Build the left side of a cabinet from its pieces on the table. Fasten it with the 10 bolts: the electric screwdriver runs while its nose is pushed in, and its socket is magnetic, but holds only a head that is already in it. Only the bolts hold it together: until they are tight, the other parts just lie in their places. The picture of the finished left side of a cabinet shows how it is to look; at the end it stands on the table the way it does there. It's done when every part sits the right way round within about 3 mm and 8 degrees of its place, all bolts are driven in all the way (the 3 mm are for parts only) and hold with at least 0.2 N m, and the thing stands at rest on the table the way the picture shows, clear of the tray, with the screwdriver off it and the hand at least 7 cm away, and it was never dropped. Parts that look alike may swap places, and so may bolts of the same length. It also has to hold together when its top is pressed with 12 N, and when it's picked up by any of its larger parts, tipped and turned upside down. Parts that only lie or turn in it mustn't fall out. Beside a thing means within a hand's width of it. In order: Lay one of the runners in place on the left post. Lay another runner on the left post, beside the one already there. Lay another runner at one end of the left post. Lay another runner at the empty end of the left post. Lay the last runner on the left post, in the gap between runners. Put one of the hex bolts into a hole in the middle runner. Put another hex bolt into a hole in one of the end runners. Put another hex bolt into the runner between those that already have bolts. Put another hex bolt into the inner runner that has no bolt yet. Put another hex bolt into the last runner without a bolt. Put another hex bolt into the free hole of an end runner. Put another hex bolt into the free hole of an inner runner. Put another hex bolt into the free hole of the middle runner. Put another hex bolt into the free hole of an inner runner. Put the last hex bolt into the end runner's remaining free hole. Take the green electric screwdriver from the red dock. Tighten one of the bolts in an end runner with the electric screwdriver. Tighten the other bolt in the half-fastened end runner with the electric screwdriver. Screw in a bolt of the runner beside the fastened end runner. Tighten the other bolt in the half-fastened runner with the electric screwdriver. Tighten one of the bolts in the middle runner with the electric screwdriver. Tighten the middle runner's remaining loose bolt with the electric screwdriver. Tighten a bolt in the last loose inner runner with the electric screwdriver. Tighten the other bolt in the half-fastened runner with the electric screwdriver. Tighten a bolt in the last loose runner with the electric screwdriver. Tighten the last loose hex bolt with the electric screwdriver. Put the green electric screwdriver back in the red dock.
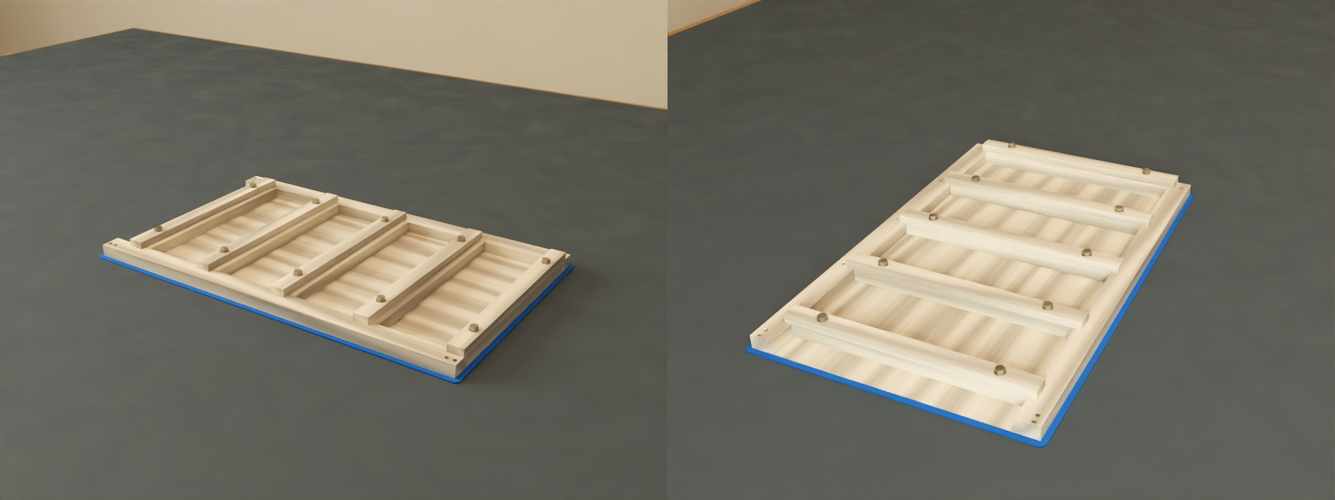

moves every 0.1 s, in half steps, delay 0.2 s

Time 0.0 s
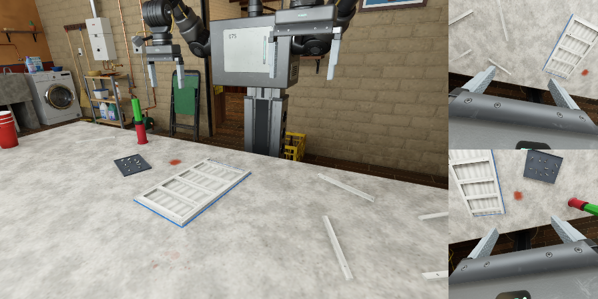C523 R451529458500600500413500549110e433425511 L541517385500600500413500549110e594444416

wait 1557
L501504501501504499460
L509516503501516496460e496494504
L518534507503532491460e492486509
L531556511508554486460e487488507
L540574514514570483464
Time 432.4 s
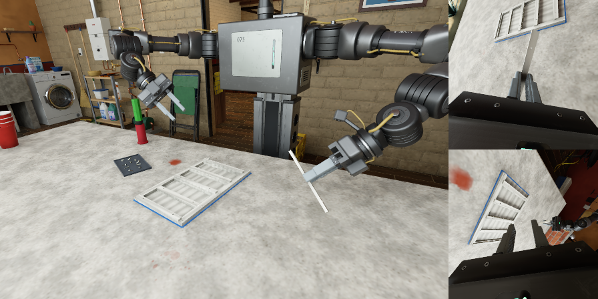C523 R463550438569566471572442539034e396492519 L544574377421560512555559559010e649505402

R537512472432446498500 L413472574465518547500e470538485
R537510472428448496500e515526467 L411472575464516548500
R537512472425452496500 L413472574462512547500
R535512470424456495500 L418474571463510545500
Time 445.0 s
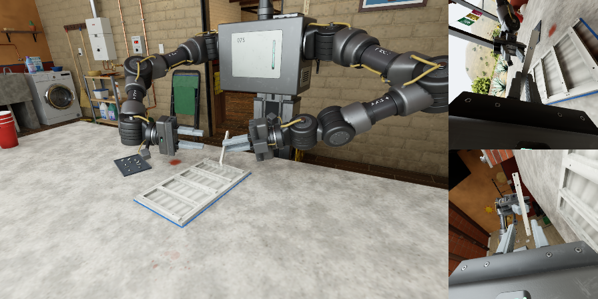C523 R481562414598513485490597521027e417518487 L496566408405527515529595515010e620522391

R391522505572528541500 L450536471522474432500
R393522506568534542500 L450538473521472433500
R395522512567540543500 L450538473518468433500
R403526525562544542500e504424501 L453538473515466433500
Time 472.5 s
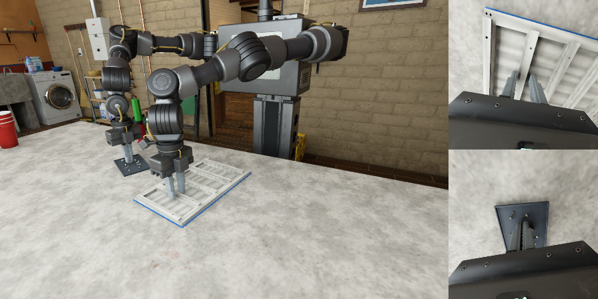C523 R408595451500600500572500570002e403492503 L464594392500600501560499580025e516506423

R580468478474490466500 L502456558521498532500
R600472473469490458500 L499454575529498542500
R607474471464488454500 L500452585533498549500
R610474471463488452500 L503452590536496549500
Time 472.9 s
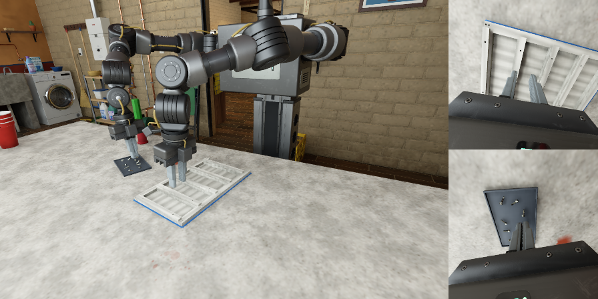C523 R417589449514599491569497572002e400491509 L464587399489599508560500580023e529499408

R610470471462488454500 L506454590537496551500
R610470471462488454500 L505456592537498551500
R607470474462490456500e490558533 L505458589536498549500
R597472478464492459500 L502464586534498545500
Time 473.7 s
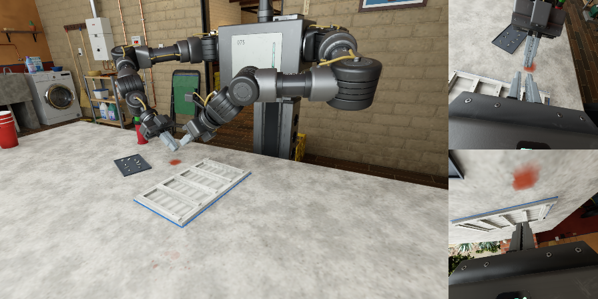C523 R458578438565562457556499583002e394509524 L465569432434562543556501583010e572522389

R501500499 L492506509
L499504504
hold
hold
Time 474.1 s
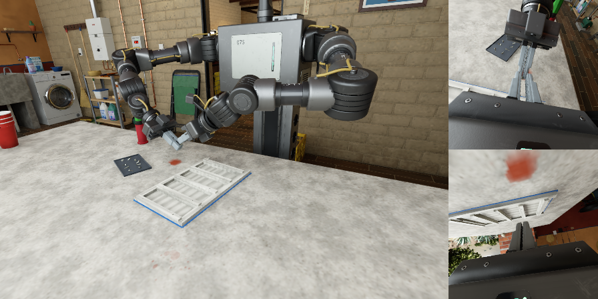C523 R460577438568557454556500583002e394512525 L462570437431556546556501583010e571527390

hold
hold
hold
hold
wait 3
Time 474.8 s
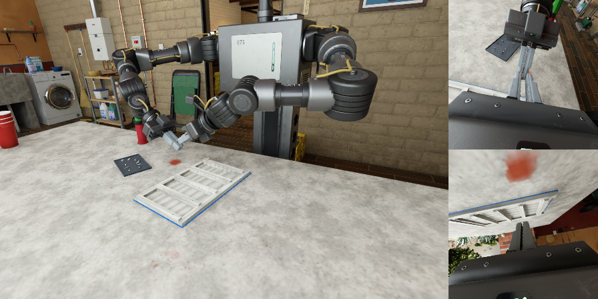C523 R460577437568557454556500583002e394512525 L462570437431556546556501583010e571527390

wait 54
L500502500
L496506501
L493508504
L492510506
L493510504500502500500
L494508503
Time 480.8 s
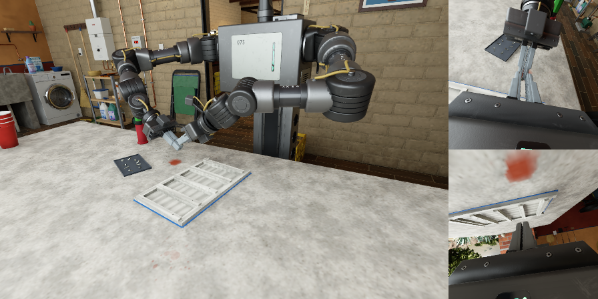C523 R460577437568557454556500583002e394512525 L461571437431556546556501583010e570527390

L496504501
L497502503
hold
hold
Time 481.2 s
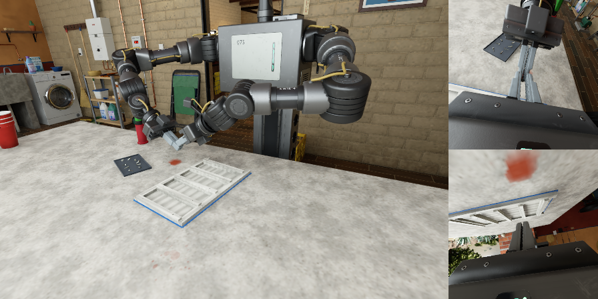C523 R460577437568557454556500583002e394512525 L460573438431556546556501583010e569528391

L500500500500500500489
hold
hold
hold
hold
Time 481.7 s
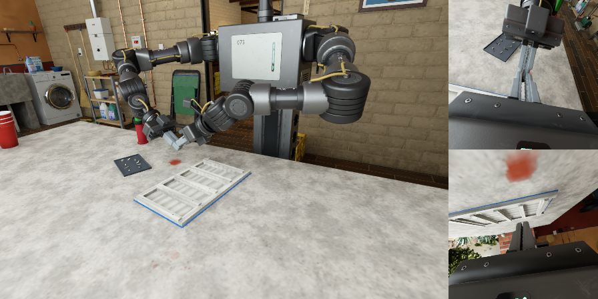C523 R460577437568557454556500583002e394512525 L460573438432556546556501583006e568529391

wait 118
R500500500500500500515
R500500500500500500507
hold
hold
hold
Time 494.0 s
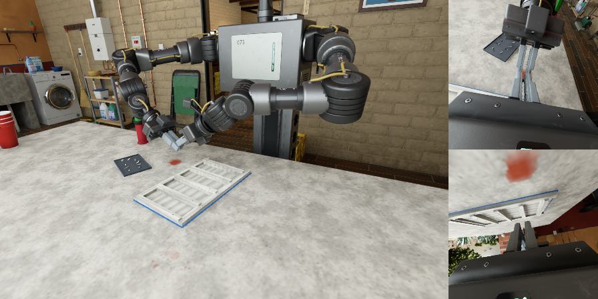C523 R460578437568557454556500583015e394512525 L460573438431556546556501583006e568529391

hold
hold
R496496504 L503498497
R490492507 L507496493
R479488513511506500500 L517498477499500496500
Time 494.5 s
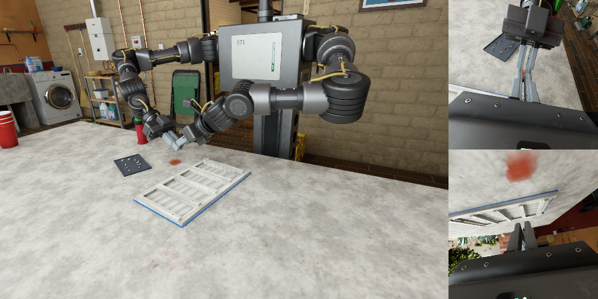C523 R460578437568557454556500583007e394512525 L460573438431556546556501583006e568529391

R468490516523514500500 L528504460494500489500
R456498516538526501500 L541512436489498483500
R452514514554536503500 L549520422484500479500
R449520509562548505500 L555526413484500476500
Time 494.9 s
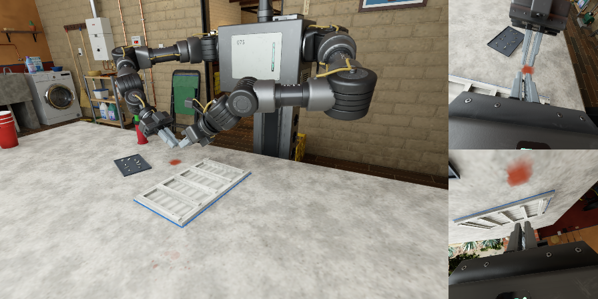C523 R455576440565562456561492579007e393509527 L464573432434560545556500583006e571526390

R446522506562554508500 L556528409483500475500e511450489
R446522506561558510500 L556528409483500475500
R446522509558562512500 L556528409483500475500
R446522509555566515500 L550532418484500476500
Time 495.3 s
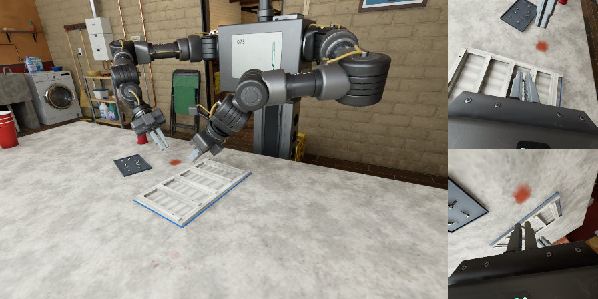C523 R445580442550580466583468546007e394503524 L475578415445575537556500583006e574518387

R448520507550566518500 L539532432487500479500
R449520509544568521500 L525528457491500486500
R446518509541570524500e528478443 L513522479
R446516509537570525500 L506512491
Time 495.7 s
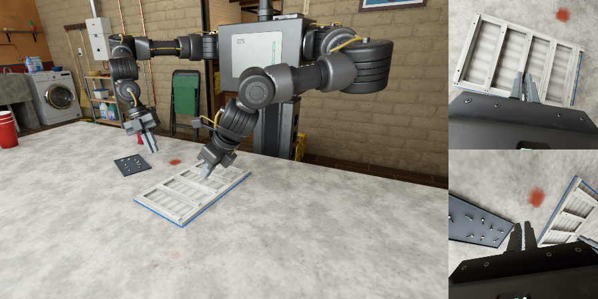C523 R434584444529594480595469492007e397498515 L484585399457585530556500583006e574512386

R449514506533568527500
R459512507524556524500
R472508506516538518500 L499500501
R483506506509522511500
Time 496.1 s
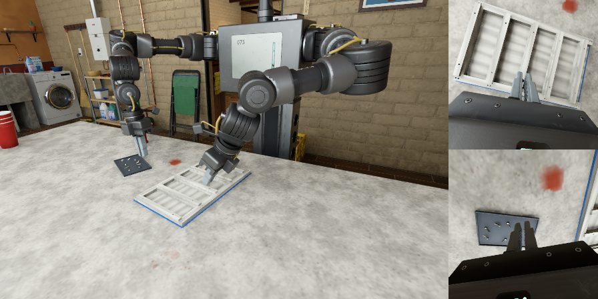C523 R424587446507600495582492444007e402495504 L485587397458586528556500583006e574512386

hold
hold
hold
hold
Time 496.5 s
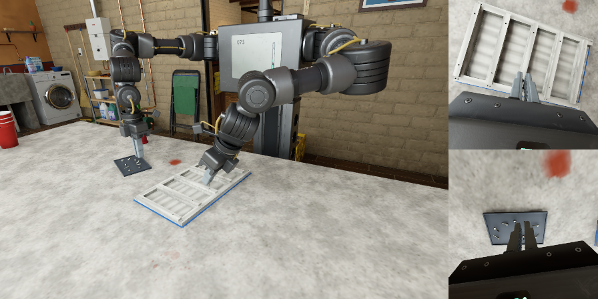C523 R421588446500600500574500433007e405495500 L485587398458586528556500583006e574512386

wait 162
R500502500 L500500500499500499500
R501510499 L503506500494500494500
R501520499 L503510500491500492500
R501530499 L503510500
R501534499499502501500 L500508500
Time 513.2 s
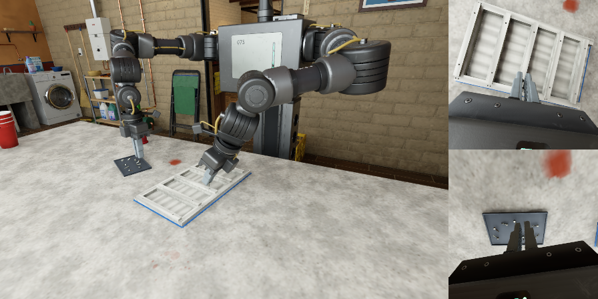C523 R421588446500600500574500433007e405495499 L485587397459587527556501583006e573512386

R501528499
R501518499 L499502501
L499502501
R500502500 L499502504e499494499
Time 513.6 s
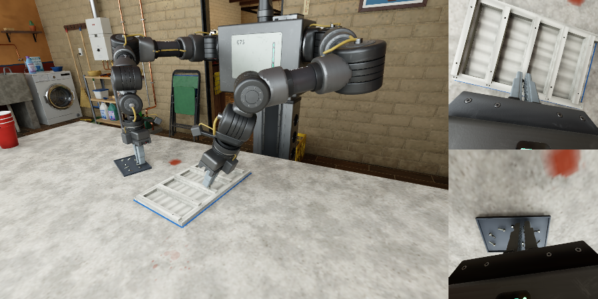C523 R421595446499600500574500432007e406499498 L485589397461589525556501583006e572512387

Re501498499
L499502501e500498500
L499502499
L501508499
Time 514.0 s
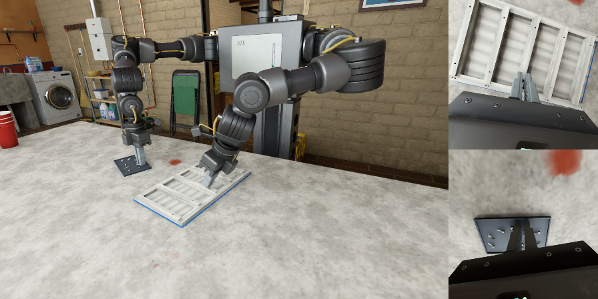C523 R421595446499600500574500432007e406500498 L485590398462589525556501583006e571511387

hold
L500502500
hold
R501502501500500500492
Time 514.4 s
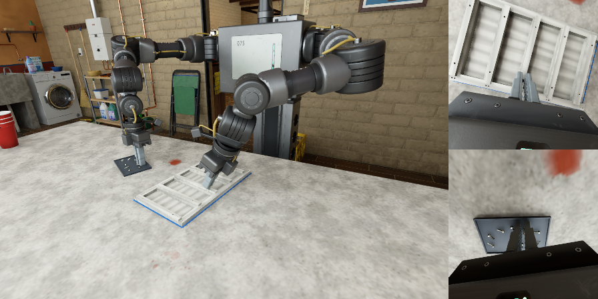C523 R421595446499600499574500432007e406500498 L485590398461589525556501583006e571512387

hold
hold
hold
hold
hold
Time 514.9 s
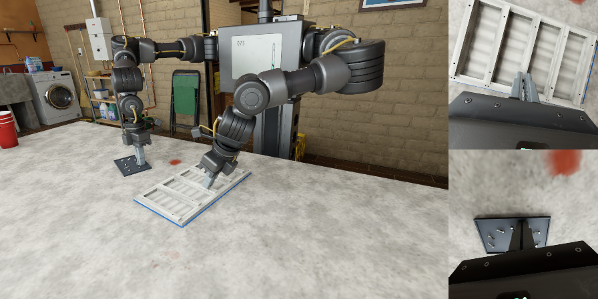C523 R421595446499600499574500432002e406500498 L485590398461589525556501583006e571512387

hold
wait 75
L500502500
L500506500500500500514
L500506500500500500505
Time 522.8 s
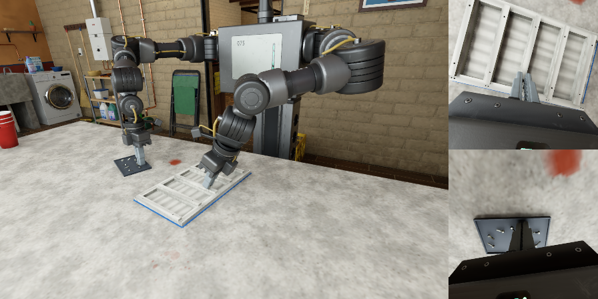C523 R421595446499600499574500432002e406500498 L485590398461589525556501583006e571512387

hold
hold
hold
hold
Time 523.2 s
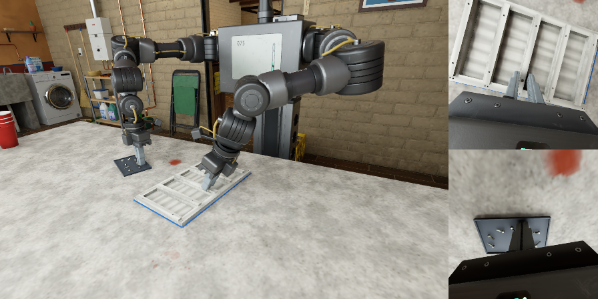C523 R421595446499600499574500432002e406500498 L485591398461589525556501583011e571512387

R500500500
R500494500e501488499
R500486500500496497500 L500498500
R511474497496484493500 L501490501
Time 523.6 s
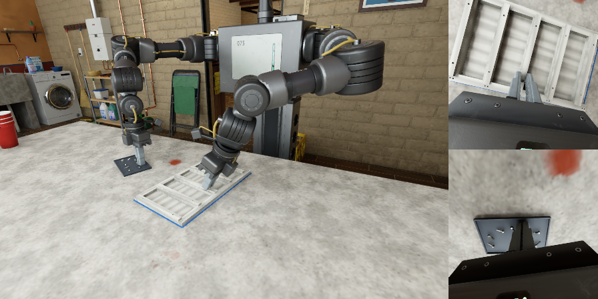C523 R421595446499600499574500432002e406500498 L485591398461589525556501583011e571512387

R523470497490472487500 L500480503
R540472494482454482500 L493468516503500506500
R549476490474440475500 L485458533507500513500
R557478488467432473500 L473454558514500520500
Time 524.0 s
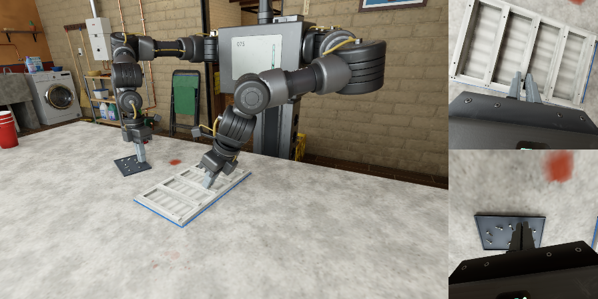C523 R423591445504600497580495440002e404497501 L485589398461589525556501583011e572511387

R559480488463428475500 L464452579519500527500
R561480490457430478500 L457452595521500530500e518530501
R559480488452430480500 L451450601523500531500
R559480488449434483500 L448450598523500531500
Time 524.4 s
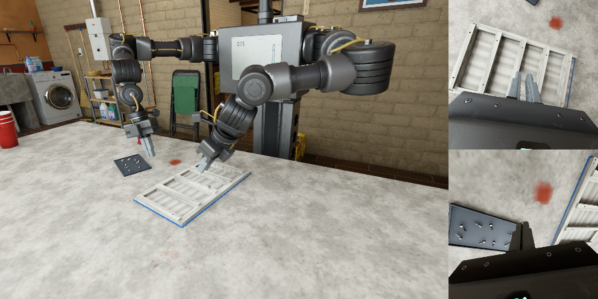C523 R434587443524595483595473483002e399498510 L480581408451581532556501583011e576513386

R559482488445436485500 L450456591521500530500
R559480486441440489500 L452470574517502525500
R558478487436442490500 L456488555511500517500
R557478488436448493500 L468502536507500510500
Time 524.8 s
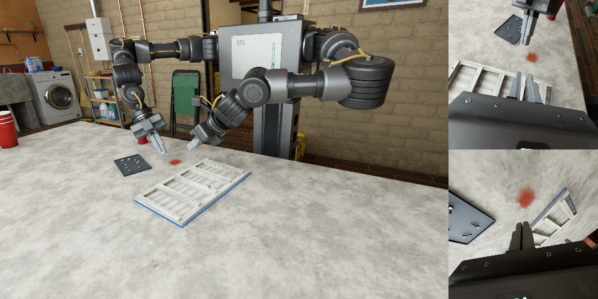C523 R446583441546583469586466538002e396502518 L470571428436564543556500583011e576521387

R552478490439454493500e496530521 L479508519
R542484491452466497500
R528490494466478497500
R513496499482490499500
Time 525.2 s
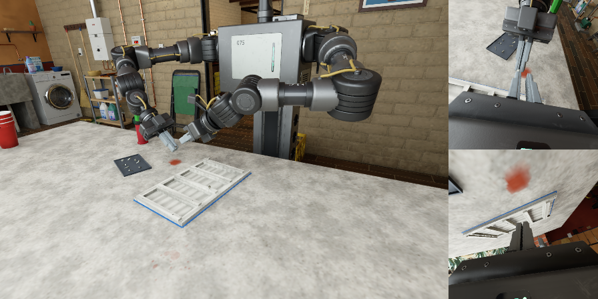C523 R457579438563565457564488576002e394509524 L463570436431556546556500583011e572527390

R503498500
hold
hold
L500500500
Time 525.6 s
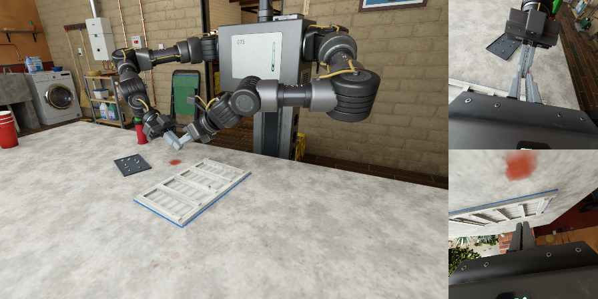C523 R461577437568557454555500583002e394511525 L463570436431556546556500583011e572527390

hold
hold
R500500500
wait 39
L499502501
L496504504
L493508507
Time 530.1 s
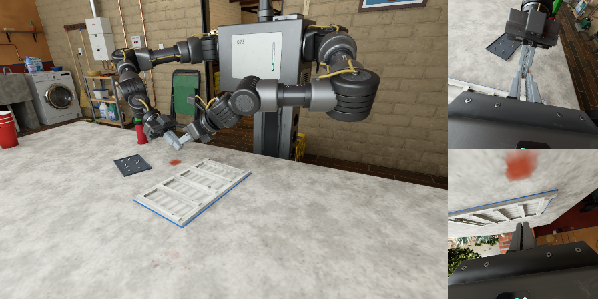C523 R461577437568557454556500583002e394512525 L463570436431556546556500583011e572527390

L490510507
L490510507499500499500
L492508506
L494504503
